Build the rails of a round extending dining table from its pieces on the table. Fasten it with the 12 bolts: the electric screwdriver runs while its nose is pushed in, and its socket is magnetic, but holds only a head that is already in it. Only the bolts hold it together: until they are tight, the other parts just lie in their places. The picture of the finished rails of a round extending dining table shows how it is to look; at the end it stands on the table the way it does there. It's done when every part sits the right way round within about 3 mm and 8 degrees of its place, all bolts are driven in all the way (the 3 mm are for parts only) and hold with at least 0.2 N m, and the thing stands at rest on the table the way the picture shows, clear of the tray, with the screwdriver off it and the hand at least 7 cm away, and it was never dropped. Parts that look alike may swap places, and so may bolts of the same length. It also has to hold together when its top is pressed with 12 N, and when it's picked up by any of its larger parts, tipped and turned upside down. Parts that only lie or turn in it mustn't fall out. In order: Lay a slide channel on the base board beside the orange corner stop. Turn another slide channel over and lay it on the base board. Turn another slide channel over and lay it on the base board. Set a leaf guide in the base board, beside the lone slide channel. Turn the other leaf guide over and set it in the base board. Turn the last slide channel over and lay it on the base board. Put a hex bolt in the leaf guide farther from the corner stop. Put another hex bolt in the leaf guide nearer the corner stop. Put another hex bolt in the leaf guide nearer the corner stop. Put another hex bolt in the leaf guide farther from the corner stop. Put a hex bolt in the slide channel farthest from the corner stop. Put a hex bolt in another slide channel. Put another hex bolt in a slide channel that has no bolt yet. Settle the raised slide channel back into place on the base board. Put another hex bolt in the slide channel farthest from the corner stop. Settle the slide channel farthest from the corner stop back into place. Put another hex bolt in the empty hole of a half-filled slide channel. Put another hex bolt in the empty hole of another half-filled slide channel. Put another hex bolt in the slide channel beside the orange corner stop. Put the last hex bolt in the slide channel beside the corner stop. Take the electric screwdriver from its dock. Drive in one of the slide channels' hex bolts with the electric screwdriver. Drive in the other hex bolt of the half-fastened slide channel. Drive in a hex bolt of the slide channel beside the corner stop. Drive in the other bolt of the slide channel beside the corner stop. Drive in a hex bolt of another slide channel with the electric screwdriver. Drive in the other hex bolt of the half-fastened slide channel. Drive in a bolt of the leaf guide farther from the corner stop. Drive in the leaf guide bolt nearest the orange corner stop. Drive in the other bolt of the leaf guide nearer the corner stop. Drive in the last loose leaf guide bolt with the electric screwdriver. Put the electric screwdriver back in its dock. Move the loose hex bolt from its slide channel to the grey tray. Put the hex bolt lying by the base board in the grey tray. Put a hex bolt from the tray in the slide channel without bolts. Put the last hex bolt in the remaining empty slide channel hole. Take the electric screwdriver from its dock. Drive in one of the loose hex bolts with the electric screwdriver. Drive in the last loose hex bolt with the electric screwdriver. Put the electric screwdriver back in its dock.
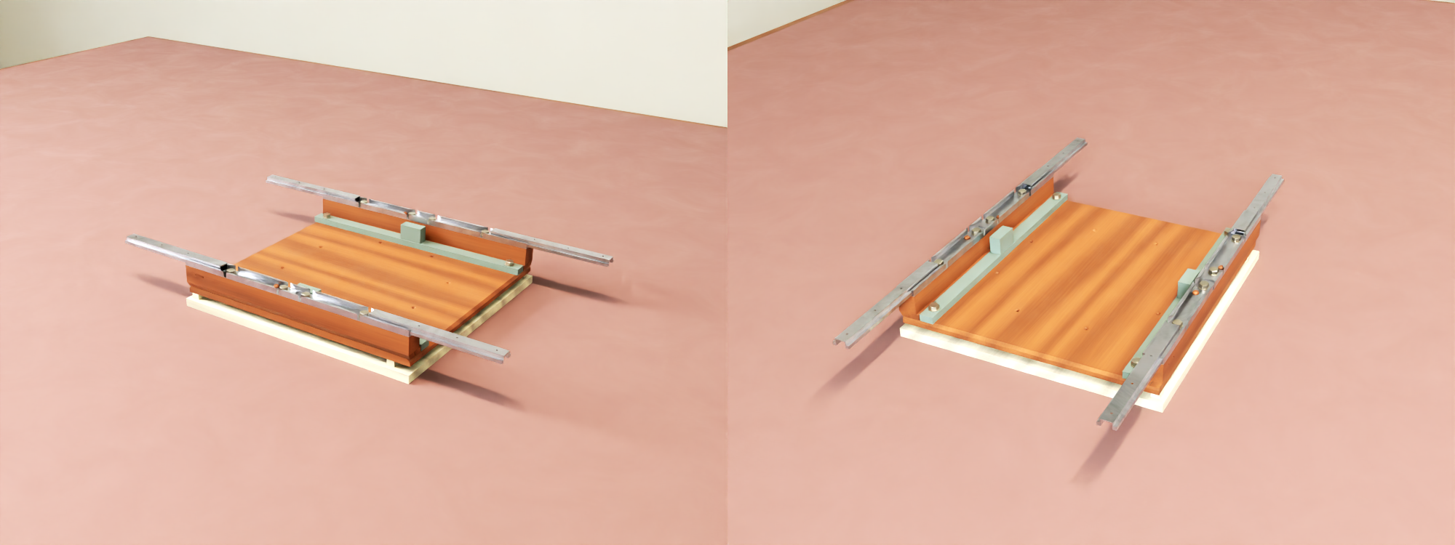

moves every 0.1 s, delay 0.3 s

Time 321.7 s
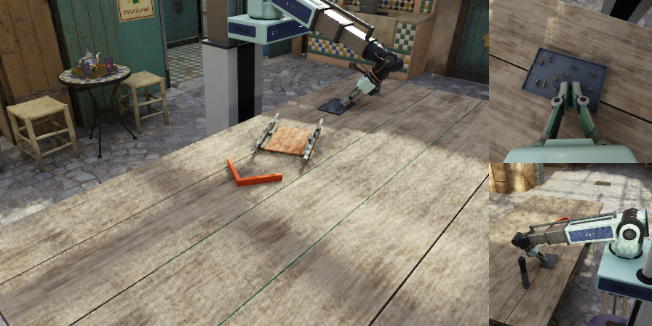C530 R600648629438576521532500595006e620597634

R480463473495500485500
R475476465494500481500
R472490461493500478500
R471497459492500477500
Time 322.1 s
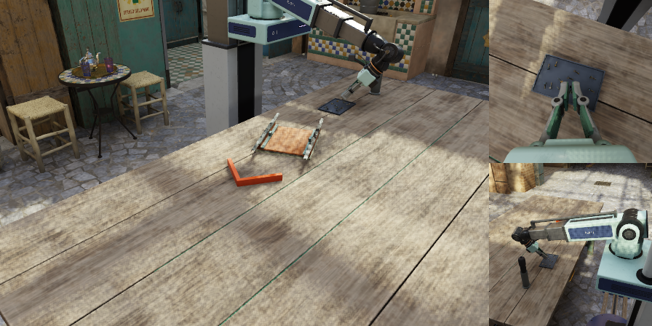C530 R599638627441579520532500595006e616587634

R471499458492500477500
R471500458491500477500
R471500458491500477500
R471500458491500477500
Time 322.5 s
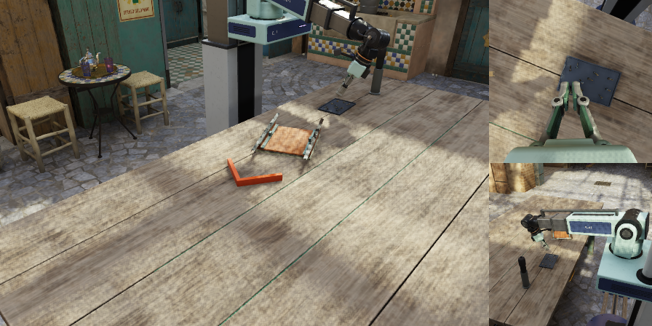C530 R591632615461591514532499595006e599576628

R471500458492500477500
R472500458492500476500
R471500458492500476500
R471499458491500476500
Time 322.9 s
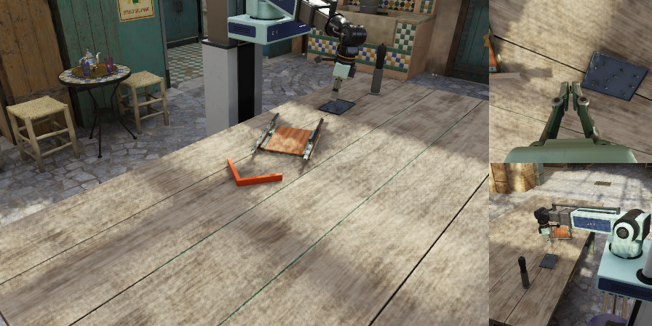C530 R580632600490599504532500595006e573572619

R471499458491500477500
R471499458491500477500
R471500457492500477500
R471500458492500477500
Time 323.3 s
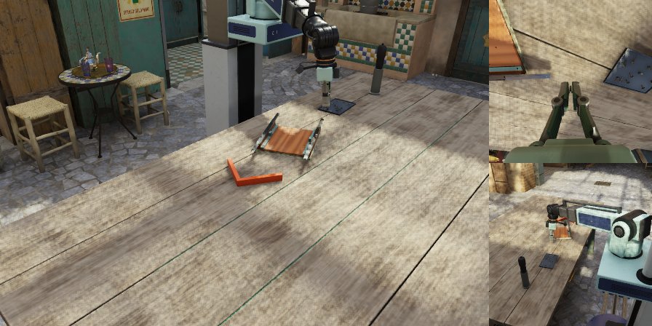C530 R572632588514599496532499595006e558572614

R474504461493500479500
R477509467493500482500
R485518477495500488500
R492526488
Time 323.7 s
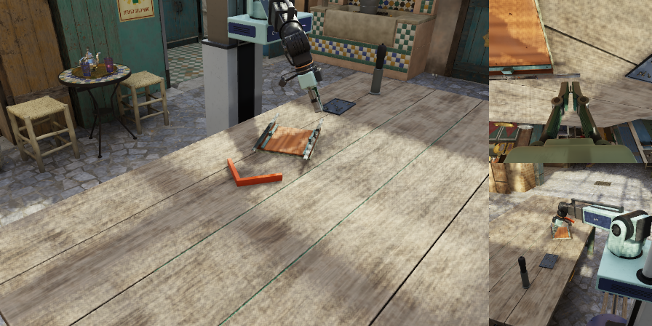C530 R561632572542589486532500595006e533577603

R497528496
R500523500
R500515500
hold
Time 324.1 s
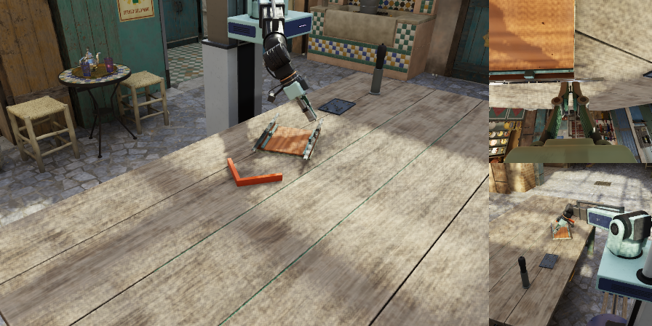C530 R556637565554582482532500595006e526584599

hold
hold
hold
hold
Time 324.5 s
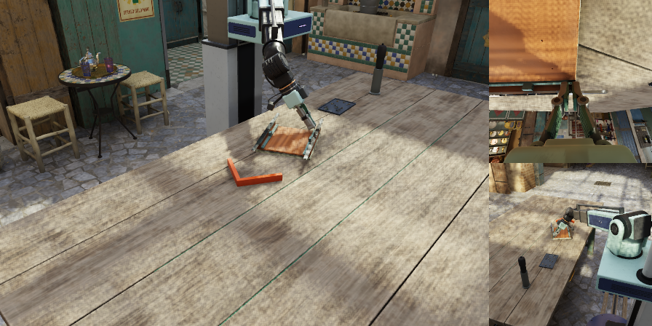C530 R556643565554582481532500595006e526589599

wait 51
R501501500
hold
R501502500
hold
hold
hold
hold
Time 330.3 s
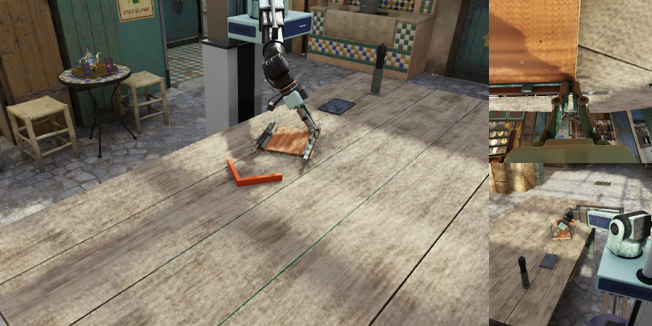C530 R556644565554582481532500595006e526590599

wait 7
R500501500
R500503500
R500504500
hold
hold
hold
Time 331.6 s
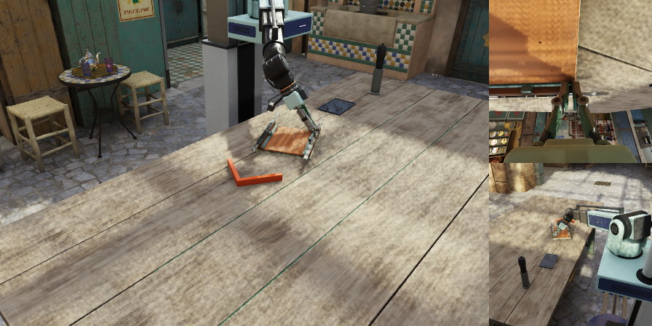C530 R556644565554582481532500595006e526590599

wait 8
R500500500500500499511
hold
hold
hold
hold
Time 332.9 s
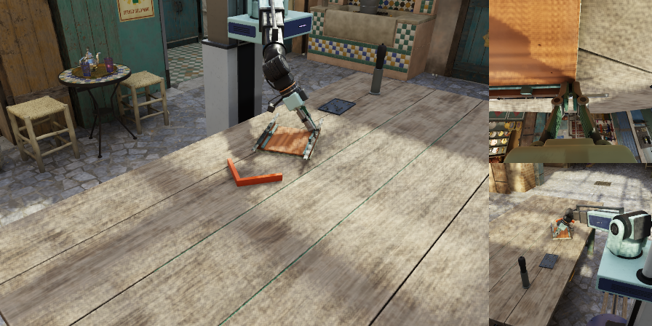C530 R556645565554582481532500595006e526591599

hold
hold
hold
hold
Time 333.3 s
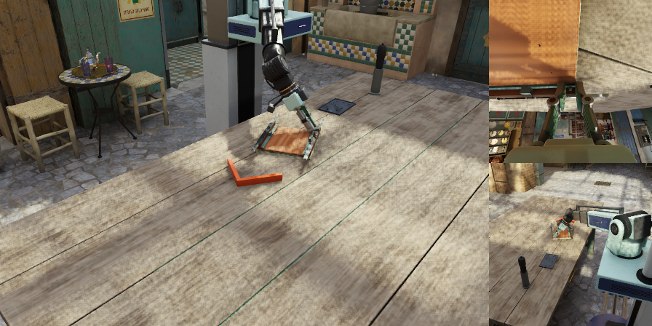C530 R556645565555582481532500595017e526591599

hold
hold
hold
hold
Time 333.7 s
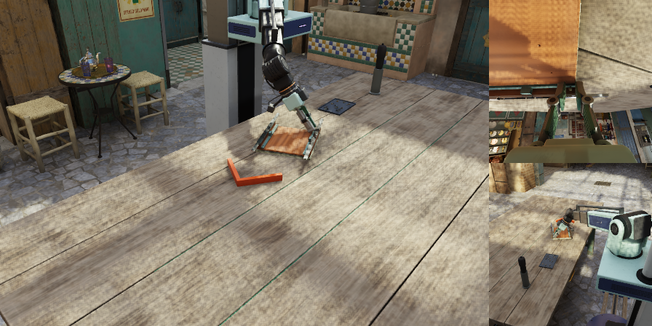C530 R556645565555582481532500595017e526591599

hold
hold
hold
hold
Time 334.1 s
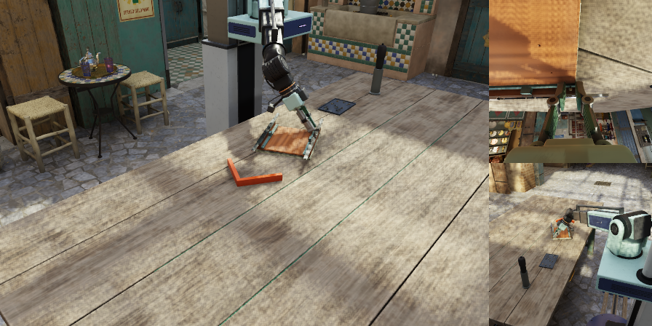C530 R556645565555582481532500595017e526591599

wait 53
R500496500
R500485500
R501473503501502502493
R504464509502506505500
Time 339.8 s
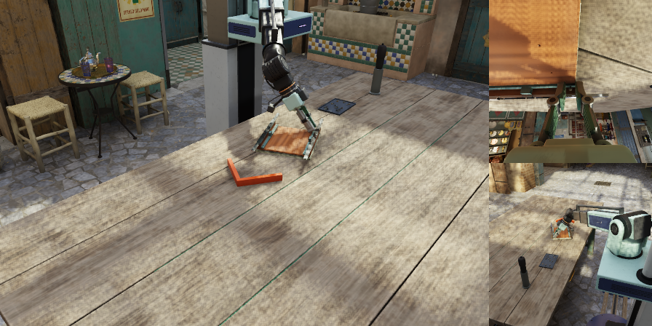C530 R556645565555582481532500595017e526591599

R507466515503511508500
R509477520504515511504
R510489522506517513500
R511498524507518513500
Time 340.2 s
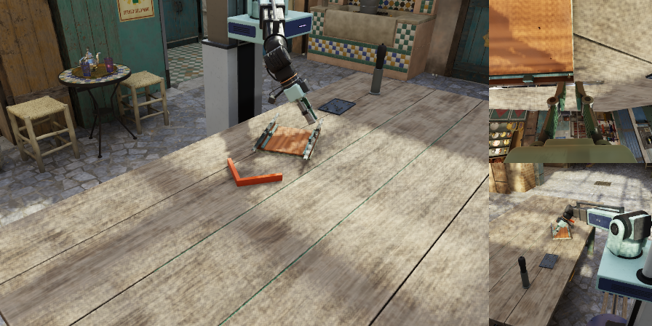C530 R557636566551584481535500594010e527584600

R512500524508519513500
R512500525508519513500
R512500526509519513500
R512500526510519512500
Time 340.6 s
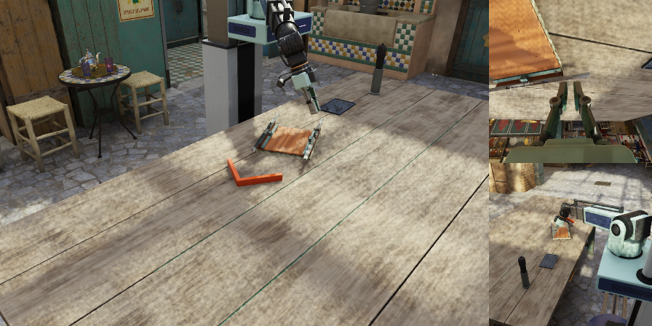C530 R561632574533592479555500584011e540575611

R512500526511519511500
R511500526511519510500
R511500526512519510500
R512500527512519509500
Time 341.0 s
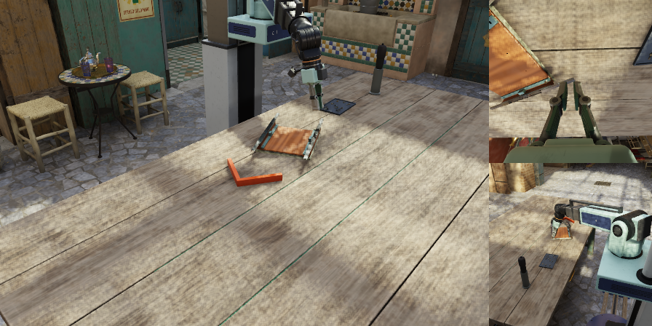C530 R564632582517597483569500572011e549573615

R513500526513519509500
R513500527514519508500
R512500527514519507500
R512500527514519506500
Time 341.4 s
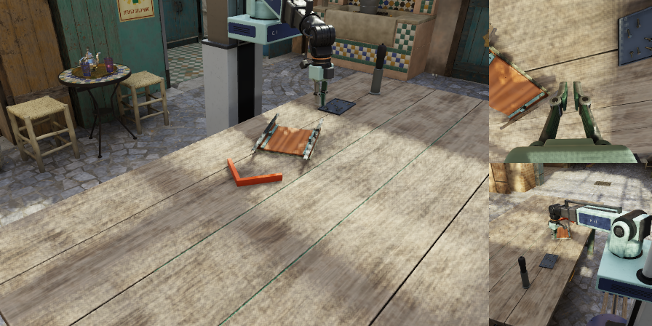C530 R569632592503600495585500553011e561571618

R512500527515519506500
R513500527515519505500
R513500527515519504500
R513500527515519503500
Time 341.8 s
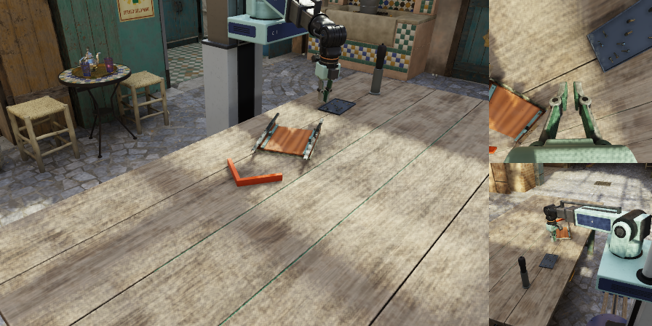C530 R572632600496599509593500536011e566571617

R513500527516519502500
R514500526516519501500
R514500526516519500500
R514499527516519500500
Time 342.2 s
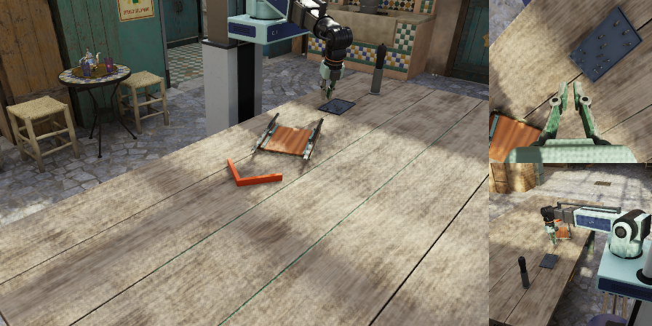C530 R577632610496595529599500512011e571574616

R514499527516519499500
R514499527516519498500
R514499526515519497500
R514499526515519496500
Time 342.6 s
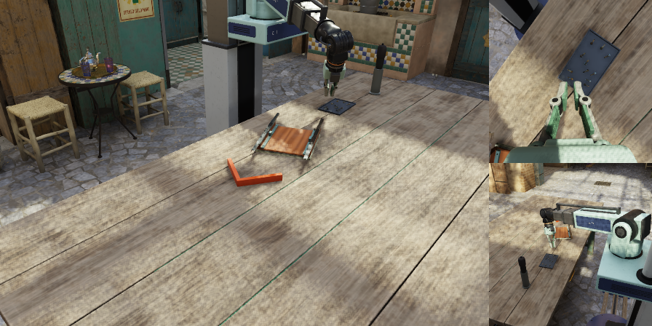C530 R581632617503590544600500493011e571576615

R515499526515519495500
R515499526515519494500
R515499526515519494500
R514499526514519493500
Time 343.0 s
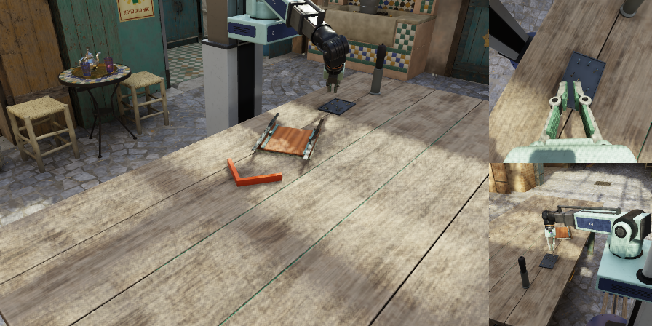C530 R586632626517580557596500472011e569580616

R514502524513519493500
R513511523512517493500
R511521519510515493500
R508530514507510495500
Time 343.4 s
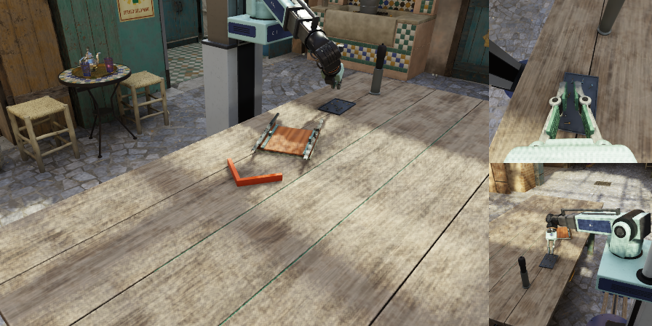C530 R591631635535569564588500452011e564585620

R504531508504506497500
R502527503
R501519501
R500511500
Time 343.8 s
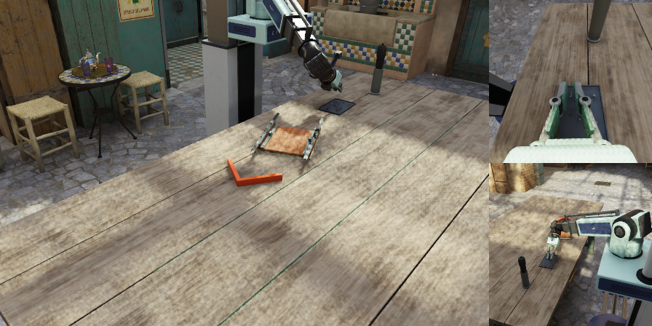C530 R595638641550558564579500439011e560594626

hold
hold
hold
hold
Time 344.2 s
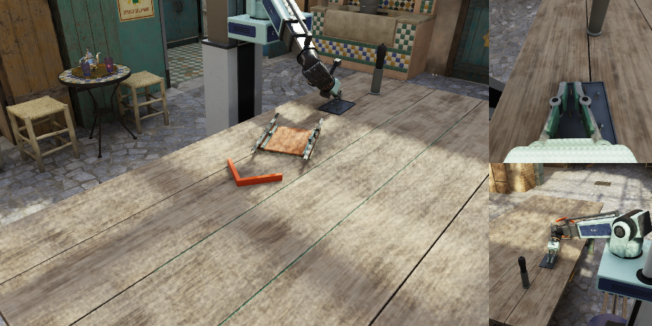C530 R595644641551558564578501438011e559602626

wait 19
R500501500
R500504500
R500507500500501499500
R500508500
R500508500
R500507500500500500500
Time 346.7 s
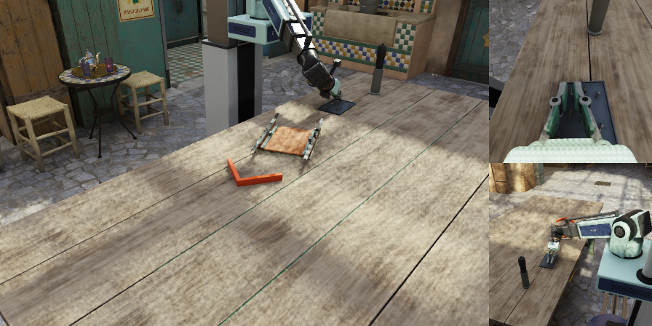C530 R595645641551558564578501438011e559602626

R500505500
R500503500
hold
hold
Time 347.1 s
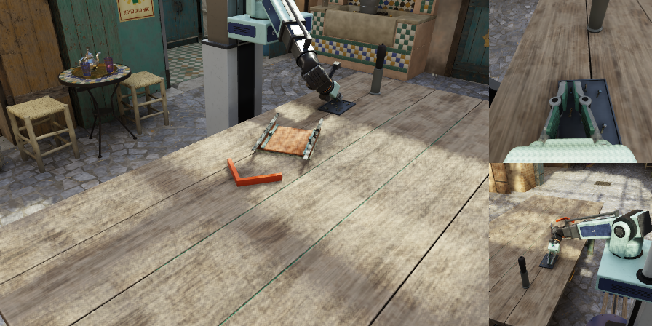C530 R595647641552557564578500437011e559604626

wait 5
R500500500500500500495
hold
hold
hold
hold
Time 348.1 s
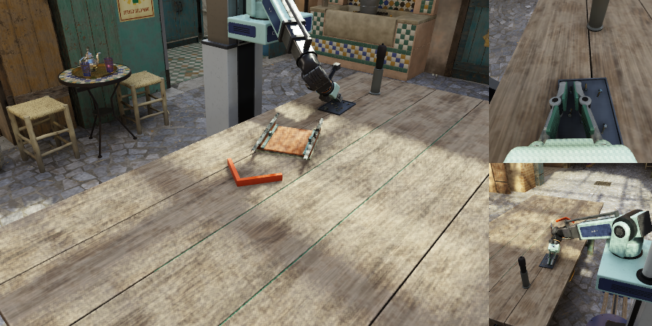C530 R595648641552557564578500437011e559605626

R500500500500500500497
hold
hold
hold
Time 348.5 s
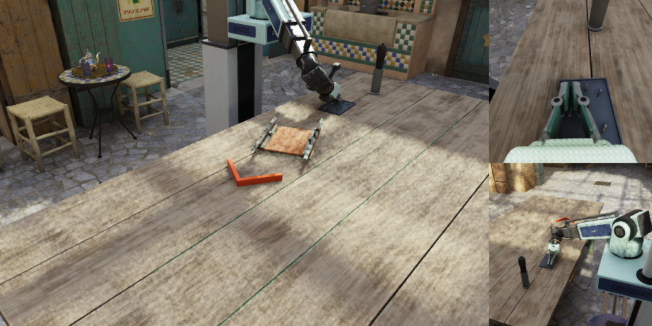C530 R595648641552557564578500437006e559605626

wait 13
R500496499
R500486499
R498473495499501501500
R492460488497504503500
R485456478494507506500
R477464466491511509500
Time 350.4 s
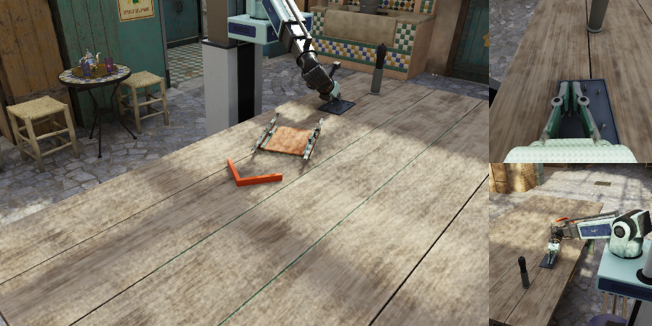C530 R595646641552557564578500437006e559604626

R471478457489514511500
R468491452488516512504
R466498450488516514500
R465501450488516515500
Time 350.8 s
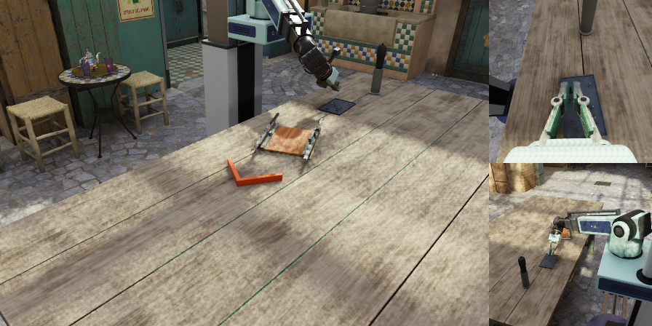C530 R590633633552565555572501431007e555590625

R465502450488516516500
R464501449489516516500
R464501449490516516500
R464502449491516516500
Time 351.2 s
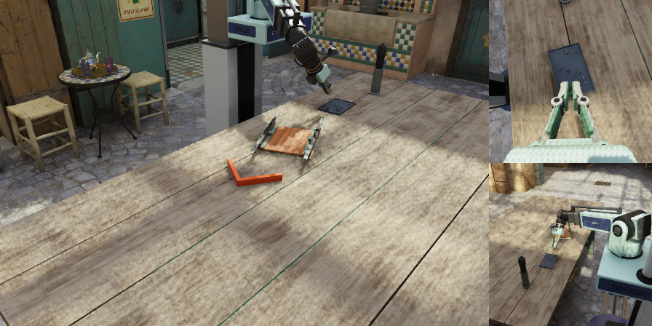C530 R579632617549579536559501419006e547581621

R464502450492516517500
R464502450492516518500
R465501450493517518500
R465501449494516518500
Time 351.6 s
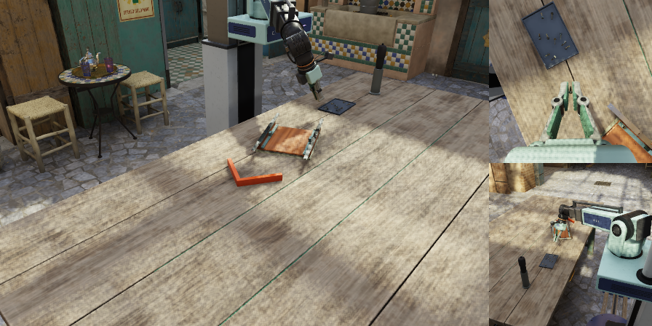C530 R567632601539590519543501410006e542576615

R465501449495516518500
R464500449495516519500
R464500450496516519500
R464499451497516519500
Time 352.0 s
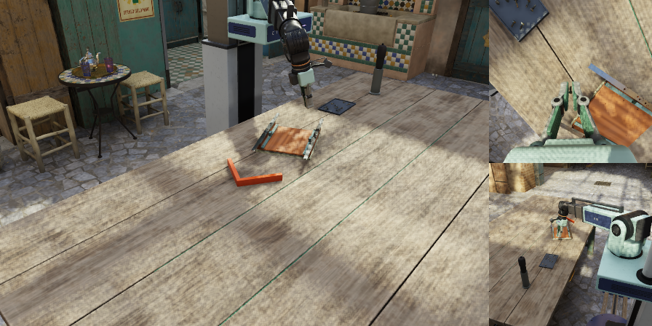C530 R555632584523597507525501403006e540573606

R464500451498516519500
R465499451499516519500
R465499451500516519500
R465499451501516519500
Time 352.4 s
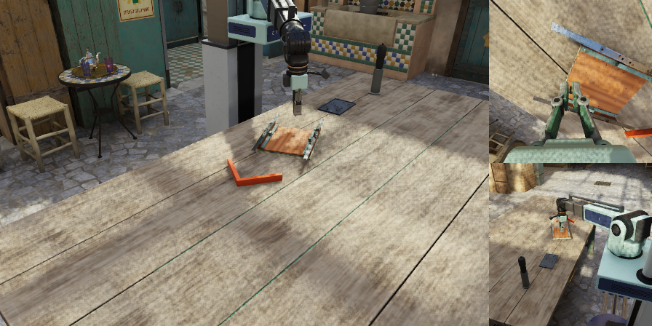C530 R543632568503600501507501400006e540572594

R465500451502516518500
R465500452502516518500
R467501455503516518500
R470504459503514516500
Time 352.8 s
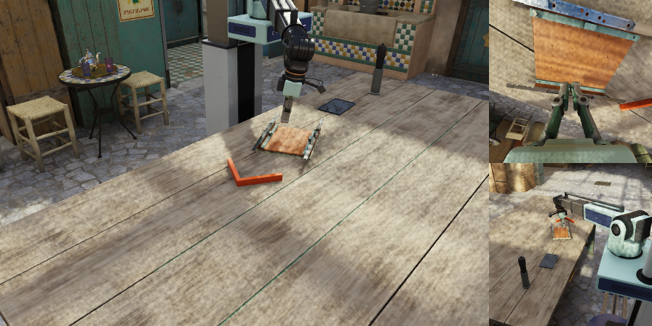C530 R532632552482598503489501401006e540572577

R476511467503511513500
R485520479502507508500
R493525491
R498525498
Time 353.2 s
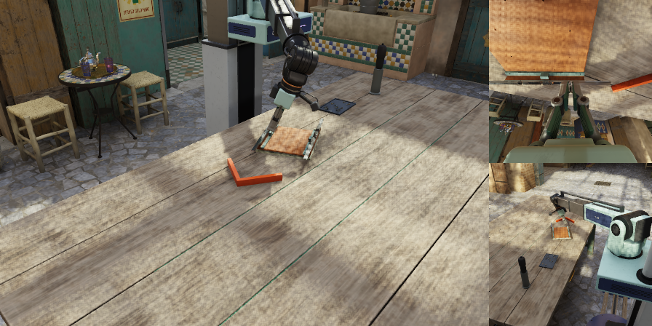C530 R521633537465593511471501404006e539576558

R499519500
R500511500
hold
hold
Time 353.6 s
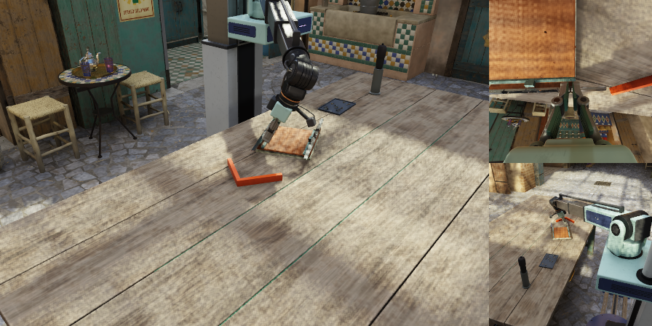C530 R518641534460591514467500406006e539583550

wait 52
R500501500
R499501500
R499502500
hold
R499502500
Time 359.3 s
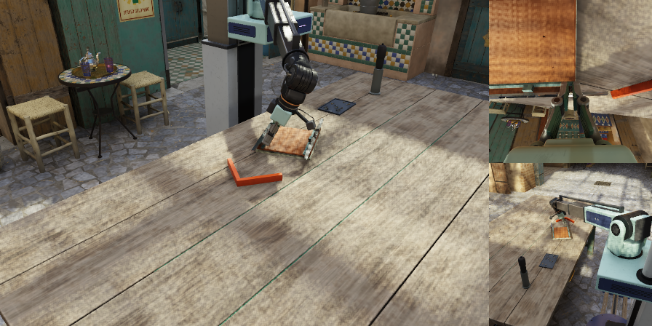C530 R518642534461591514467500406006e539586550

hold
hold
hold
hold
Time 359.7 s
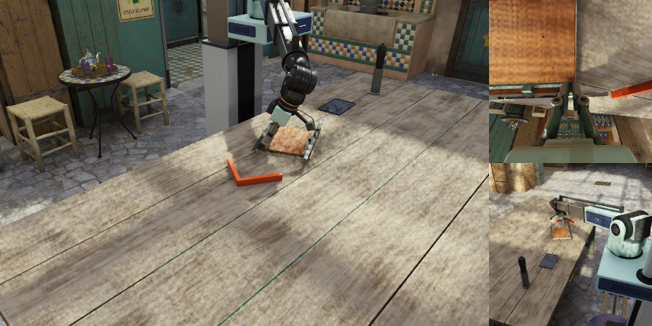C530 R518643534461591514467500406006e539586550

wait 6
R500501499
R500502499
R501504500
hold
hold
R500500500
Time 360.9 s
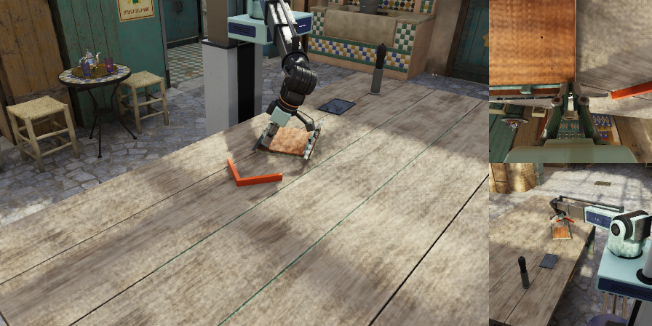C530 R518644533461591514467500406006e539587550

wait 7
R500502500
R500502500500500500514
R500502500500500500511
hold
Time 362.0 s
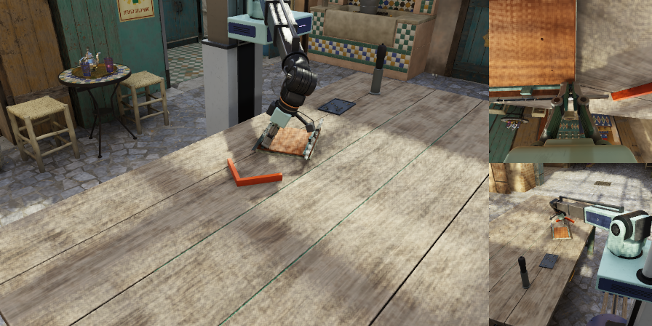C530 R518644534461591514467500406006e539587550

hold
hold
hold
hold
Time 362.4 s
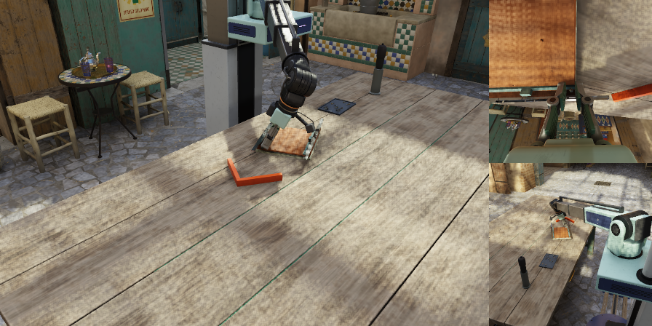C530 R518645534461591514467500406018e539588550

hold
hold
hold
hold
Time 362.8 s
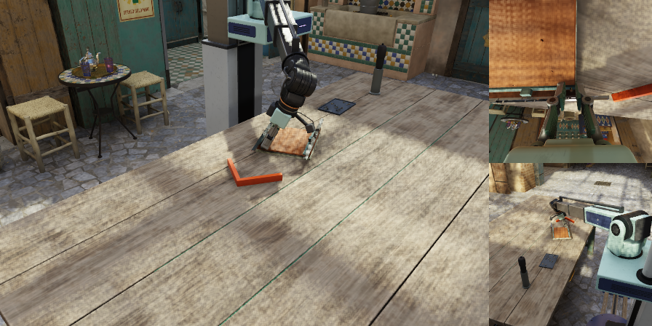C530 R518645534461591514467500406017e539588550

hold
hold
hold
hold
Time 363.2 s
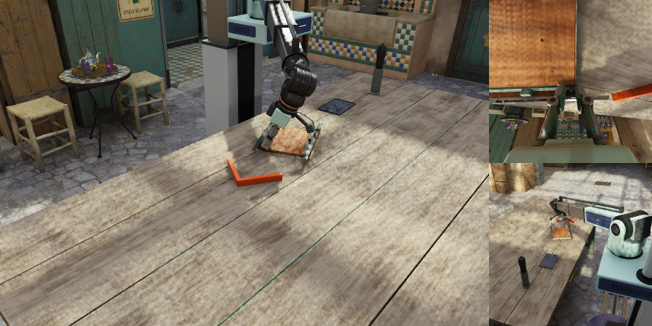C530 R518645534461591514467500406017e539588550

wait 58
R500498500
R500488500
R502476502500499499505
R510466512499496496500
